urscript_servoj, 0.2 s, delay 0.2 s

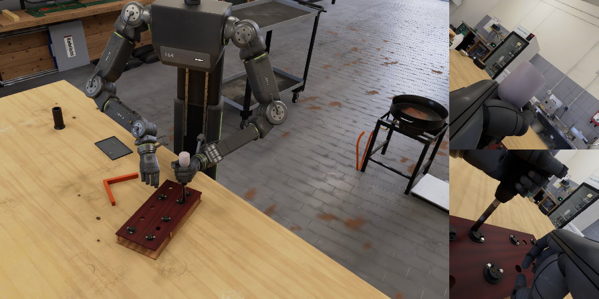R joints 31 23 -66 93 3 -44 46, 506 18 846, 22 13 -97, 84 49 26, 3, tips 14 28 91, 16 50 92, 6 37 62, -8 33 55, -18 33 50. L joints 12 32 -50 91 -105 -29 -138, 530 76 954, 50 -86 5, -85 -50 -14, 0, tips 29 -55 86, 17 -31 59, 4 -29 59, -8 -26 55, -18 -25 53. Torso joints 817. Base. Camera 1541 431 1787, -81 -14 -57, -22 97 8
servoj([0.5402, 0.3980, -1.1605, 1.6261, 0.0495, -0.7739, 0.7948]) # right
rq_move(246) # right
set_thumb([0.014, 0.028, 0.091]) # right
set_index([0.016, 0.050, 0.092]) # right
set_middle([0.006, 0.037, 0.062]) # right
set_ring([-0.008, 0.033, 0.055]) # right
set_little([-0.018, 0.033, 0.050]) # right
servoj([0.2129, 0.5616, -0.8673, 1.5920, -1.8346, -0.4992, -2.4017]) # left
rq_move(255) # left
set_thumb([0.029, -0.055, 0.086]) # left
set_index([0.017, -0.031, 0.059]) # left
set_middle([0.004, -0.029, 0.059]) # left
set_ring([-0.008, -0.026, 0.055]) # left
set_little([-0.018, -0.025, 0.053]) # left
set_torso([0.817])
set_base([0.000, 0.000, 0.0000])

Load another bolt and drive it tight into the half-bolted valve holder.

servoj([0.5408, 0.3981, -1.1605, 1.6258, 0.0505, -0.7739, 0.7946]) # right
set_thumb([0.014, 0.028, 0.090]) # right
set_index([0.016, 0.050, 0.091]) # right
set_ring([-0.008, 0.034, 0.055]) # right
servoj([0.2150, 0.5587, -0.8740, 1.5823, -1.8422, -0.5113, -2.3803]) # left
set_thumb([0.027, -0.060, 0.082]) # left
set_index([0.019, -0.040, 0.046]) # left
set_middle([0.004, -0.038, 0.049]) # left
set_ring([-0.009, -0.035, 0.043]) # left
set_little([-0.017, -0.033, 0.038]) # left
set_base([0.000, 0.000, 0.0001])
